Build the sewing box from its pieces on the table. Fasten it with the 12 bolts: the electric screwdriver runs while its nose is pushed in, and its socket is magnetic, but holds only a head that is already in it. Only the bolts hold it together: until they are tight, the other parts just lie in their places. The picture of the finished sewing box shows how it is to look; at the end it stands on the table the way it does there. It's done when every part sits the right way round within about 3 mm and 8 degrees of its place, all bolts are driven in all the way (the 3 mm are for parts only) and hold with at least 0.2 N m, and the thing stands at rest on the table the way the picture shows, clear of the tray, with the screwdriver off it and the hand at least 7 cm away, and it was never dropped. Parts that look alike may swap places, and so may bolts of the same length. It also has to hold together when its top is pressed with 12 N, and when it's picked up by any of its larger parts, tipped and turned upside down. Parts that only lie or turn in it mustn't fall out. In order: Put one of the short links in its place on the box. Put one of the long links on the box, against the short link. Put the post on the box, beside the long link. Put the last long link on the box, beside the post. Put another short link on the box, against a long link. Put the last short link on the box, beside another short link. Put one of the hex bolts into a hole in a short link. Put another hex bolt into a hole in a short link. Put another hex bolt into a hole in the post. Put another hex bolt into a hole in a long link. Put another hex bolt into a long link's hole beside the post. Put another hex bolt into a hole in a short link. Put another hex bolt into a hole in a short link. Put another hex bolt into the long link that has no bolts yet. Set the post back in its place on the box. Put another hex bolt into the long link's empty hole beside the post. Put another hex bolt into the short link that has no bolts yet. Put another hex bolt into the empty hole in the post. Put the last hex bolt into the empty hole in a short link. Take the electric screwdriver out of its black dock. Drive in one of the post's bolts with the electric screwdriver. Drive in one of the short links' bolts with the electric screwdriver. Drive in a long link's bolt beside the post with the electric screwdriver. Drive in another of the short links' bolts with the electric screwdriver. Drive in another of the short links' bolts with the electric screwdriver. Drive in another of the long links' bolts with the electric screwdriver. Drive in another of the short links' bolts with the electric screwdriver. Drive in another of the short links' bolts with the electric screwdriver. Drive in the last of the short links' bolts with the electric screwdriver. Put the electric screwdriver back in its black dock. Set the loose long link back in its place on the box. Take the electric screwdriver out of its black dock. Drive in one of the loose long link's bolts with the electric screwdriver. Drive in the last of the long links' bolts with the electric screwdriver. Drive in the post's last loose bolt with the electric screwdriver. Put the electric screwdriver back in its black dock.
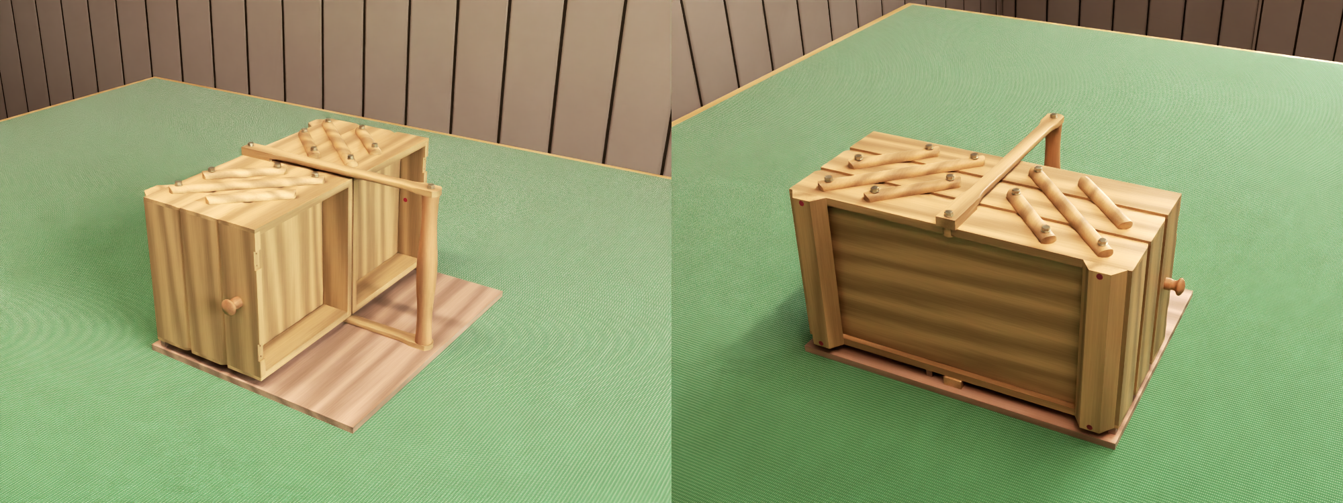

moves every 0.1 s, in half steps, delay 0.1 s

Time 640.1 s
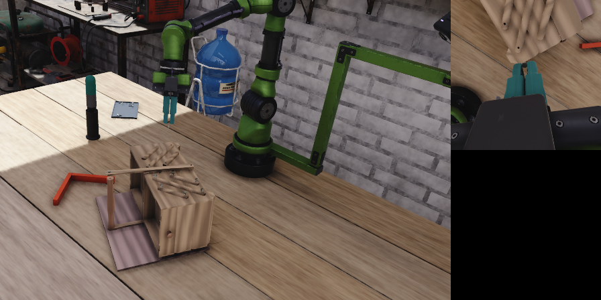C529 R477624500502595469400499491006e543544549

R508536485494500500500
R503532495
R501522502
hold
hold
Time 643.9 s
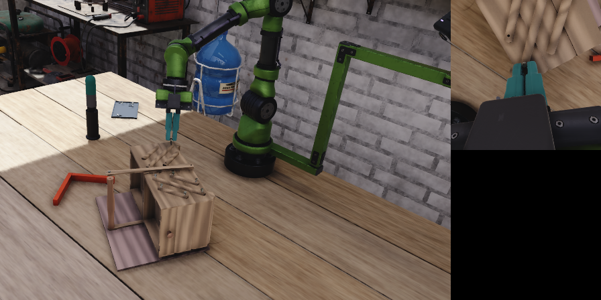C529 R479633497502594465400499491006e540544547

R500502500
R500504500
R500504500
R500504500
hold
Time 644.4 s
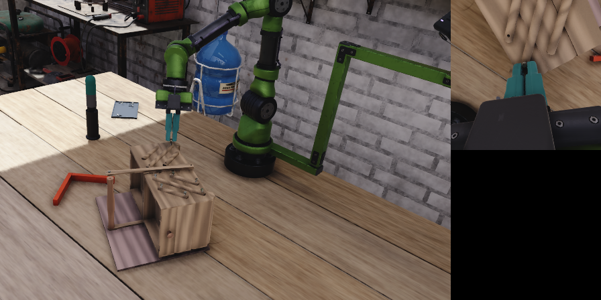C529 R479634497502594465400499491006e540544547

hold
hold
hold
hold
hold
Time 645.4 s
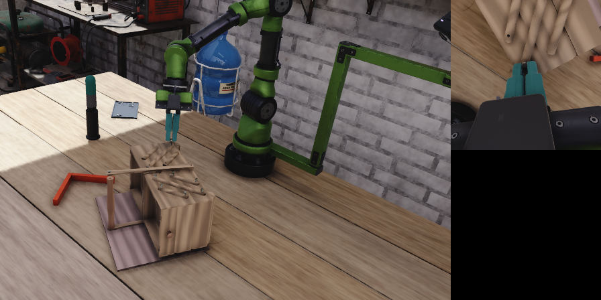C529 R479634497502594465400499491006e540544547

hold
hold
hold
hold
hold
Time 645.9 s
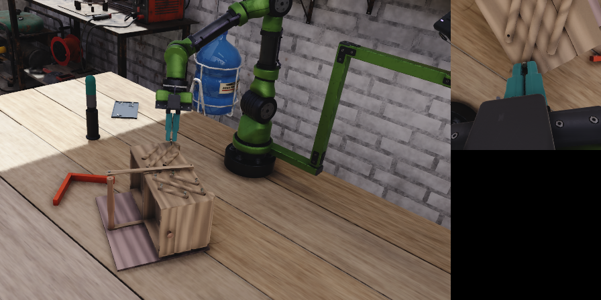C529 R479634497502594465400499491006e540544547

hold
hold
hold
hold
hold
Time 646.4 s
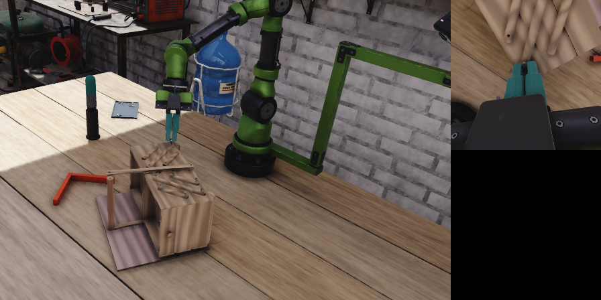C529 R479634497502594465400499491006e540544547

R500500500
R500498500
hold
hold
hold
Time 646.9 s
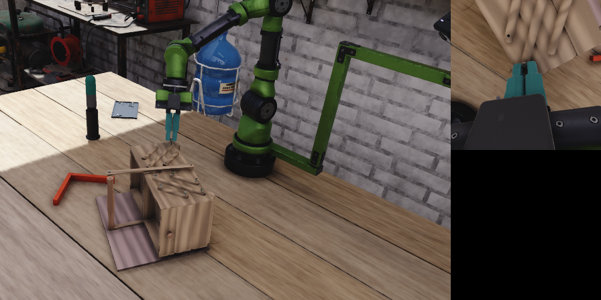C529 R479634497502594465400499491006e540544547

R501502502
hold
R501502502
R500502500
hold
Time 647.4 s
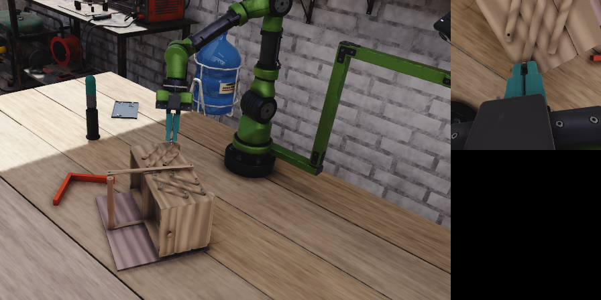C529 R479634497502594465400499491006e540544547

R499502498
hold
R500502500
hold
hold
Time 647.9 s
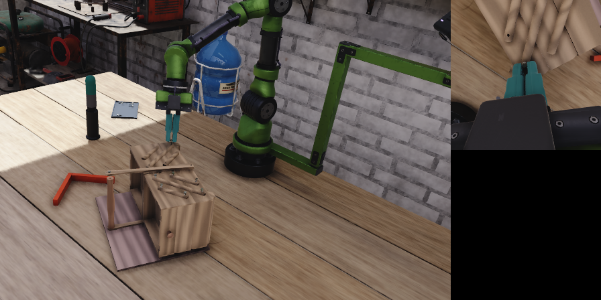C529 R479634497502594465400499491006e540544547

hold
hold
hold
hold
hold
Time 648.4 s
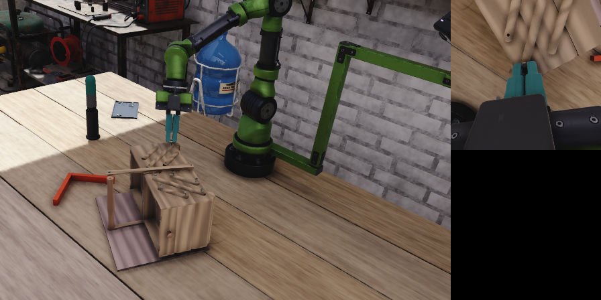C529 R479634497502594465400499491006e540544547

R500500500500500500515
R500500500500500500508
hold
hold
hold
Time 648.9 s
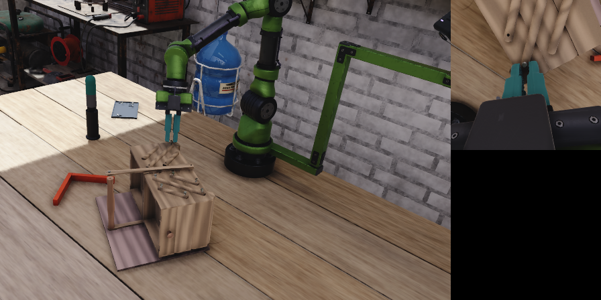C529 R479634497502594465400499491017e540544547

hold
hold
hold
hold
hold
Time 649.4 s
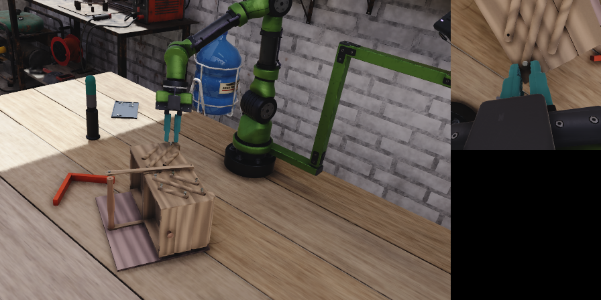C529 R479634497502594465400499491014e540544547

hold
hold
hold
hold
hold
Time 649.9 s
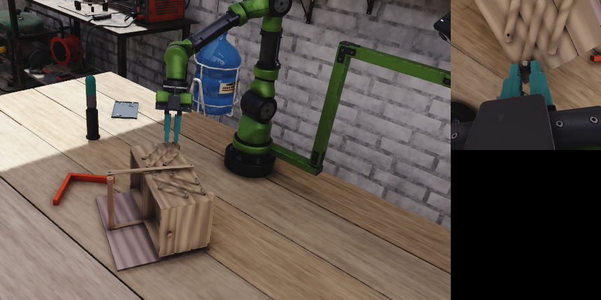C529 R479634497502594465400499491014e540544547

hold
hold
hold
hold
hold
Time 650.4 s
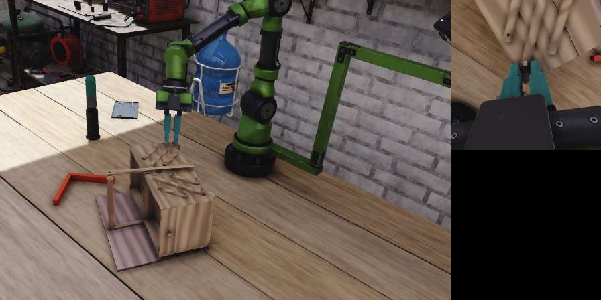C529 R479634497502594465400499491014e540544547

hold
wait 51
R500492500
R501476497
R502466493502508499516
R502468487506520500500
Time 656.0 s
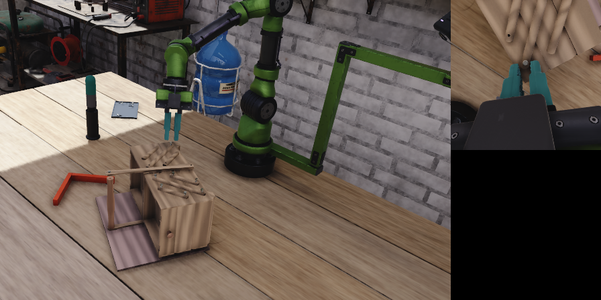C529 R479632497502594465400499491014e541544548

R505476482508528500500
R506484477508532500500
R507492475510534499500
R509496474510536497500
R509498474510536497500
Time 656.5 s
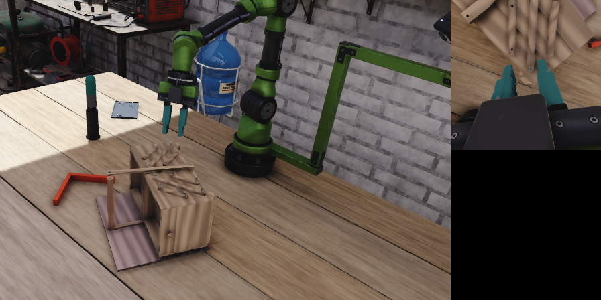C529 R480626492495596473401499516030e544544549

R509500474510536497500
R509500474509536495500
R509500474509536495500
R511502476509536495500
R511500476508536493500
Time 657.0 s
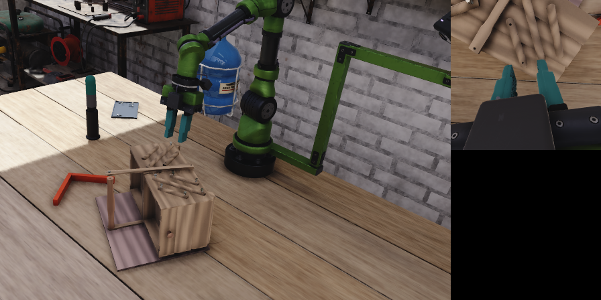C529 R483626485491598484412500548030e541544545

R511498476506536494500
R511500476506536494500
R511500476506534494500
R511500474506534492500
R511500474505536490500
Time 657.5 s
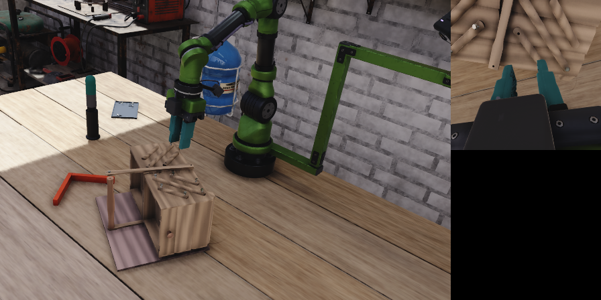C529 R486626479493600494432500574030e535544540

R511500474505536490500
R511500474505534490500
R513500473504534492500
R511504476504530492500
R511508480502526493500
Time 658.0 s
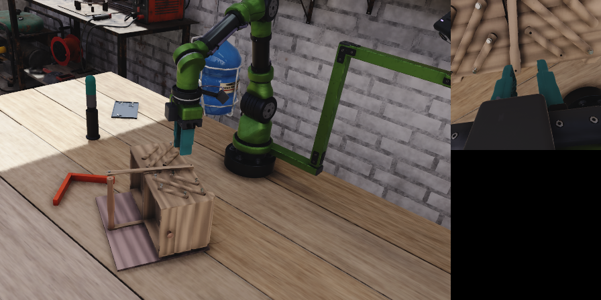C529 R489626471500600500460500592030e529546533

R507512487501518496500
R505518494499508498500
R502518499499502498500
R500510500
hold
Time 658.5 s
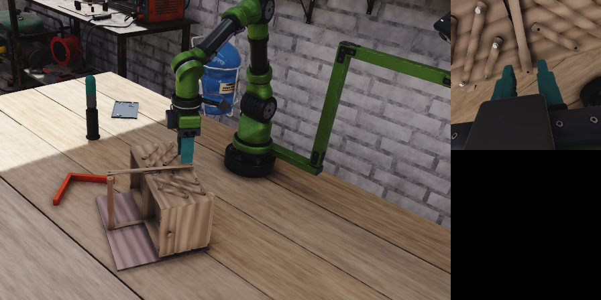C529 R491630468504600501473501596030e527547530

R500500500
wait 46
R500506500500500500497
R501518502
R501524502
R501522502
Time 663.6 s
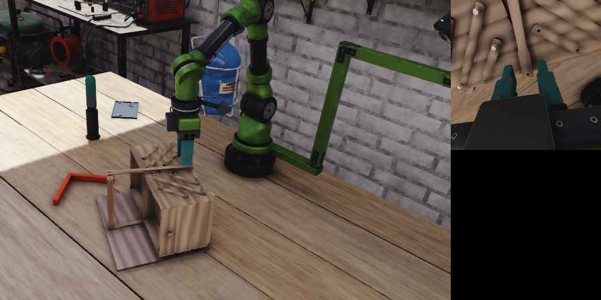C529 R491632468505600501473501596030e526547530

R500518500500500500497
R500516500
R500512500
hold
hold
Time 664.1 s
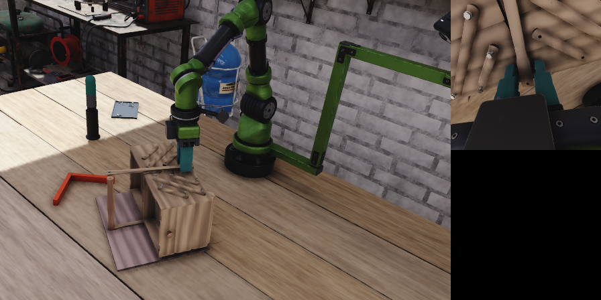C529 R491636469505600501473501596024e525548529

R500500500500500500497
hold
R500500500500500500497
hold
R500500500500500500497
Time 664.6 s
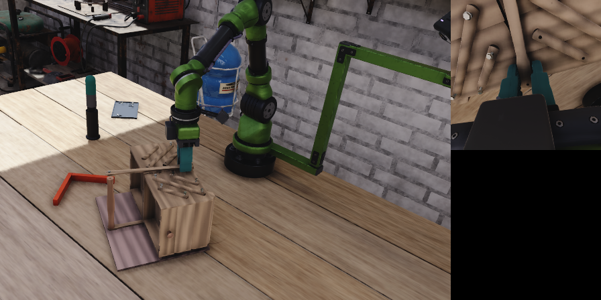C529 R491636469505600501473501596018e525548528

hold
R500500500500500500497
hold
hold
hold
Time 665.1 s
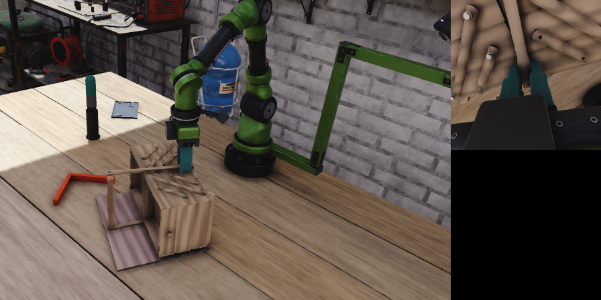C529 R491637469505600501473501596015e525548528

hold
hold
hold
hold
hold
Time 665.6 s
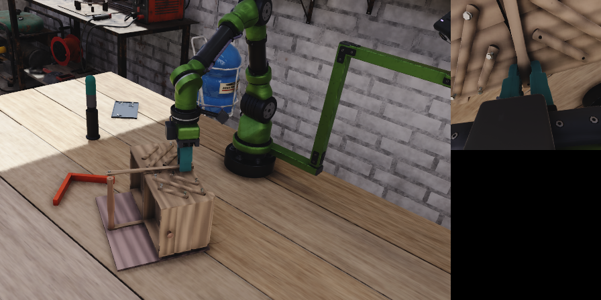C529 R491636469505600501473501596015e525548528

hold
hold
hold
hold
hold
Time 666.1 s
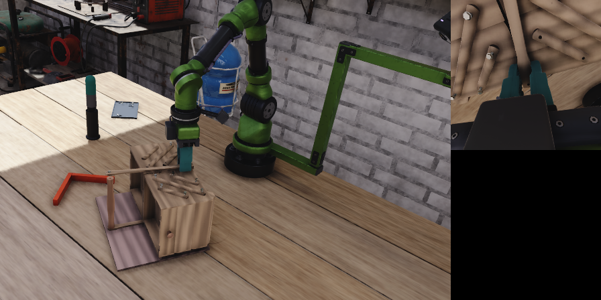C529 R491636469505600501473501596015e525548528

hold
hold
hold
hold
hold
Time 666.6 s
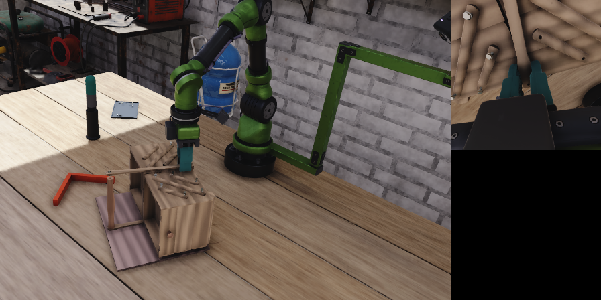C529 R491636469505600501473501596015e525548528

hold
hold
hold
hold
hold
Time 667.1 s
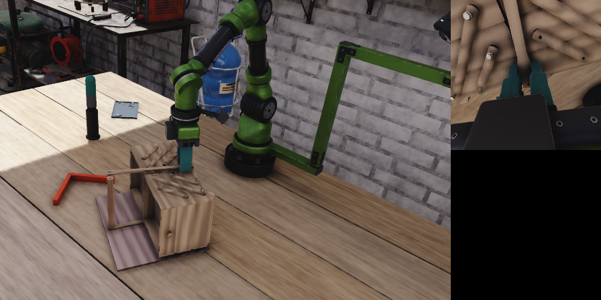C529 R491636469505600501473501596015e525548528

hold
hold
hold
hold
hold
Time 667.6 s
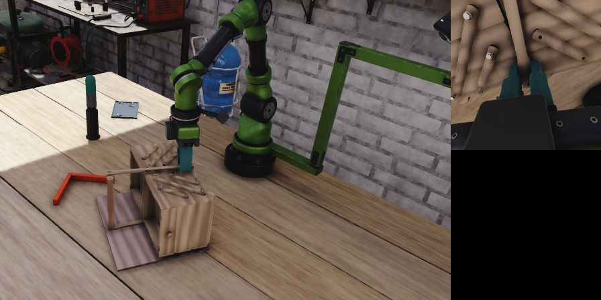C529 R491636469505600501473501596015e525548528

hold
hold
hold
hold
hold
